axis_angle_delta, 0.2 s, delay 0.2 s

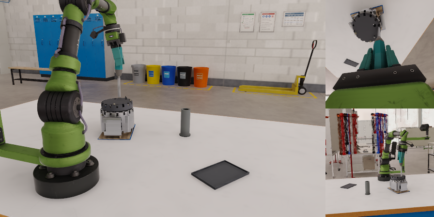R 457 75 293, 5 -19 -98, 95 30 -1, 36. Camera -504 -452 383, 91 31 -26, 33 -94 1

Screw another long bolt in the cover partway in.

position: 0.5 0.1 -0.4; rotation: -0.65 0.65 -0.39 1.1; gripper: 0.0
